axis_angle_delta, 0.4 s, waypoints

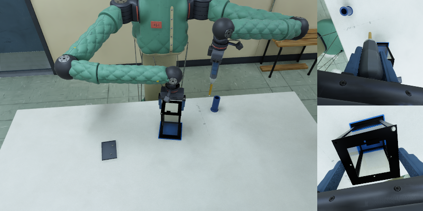R 662 -5 195, 0 0 -100, -19 -98 0, 103. L 627 199 397, 1 -1 -100, 91 -40 1, 32. Base. Camera 1534 -140 1114, -69 5 -72, 8 100 -1

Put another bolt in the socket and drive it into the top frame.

right position: 0.0 0.0 0.0; rotation: -0.40 0.33 0.85 0.2; gripper: 9.0
left position: 0.0 0.0 0.1; gripper: 1.8
base: 0.0 0.0 0.0
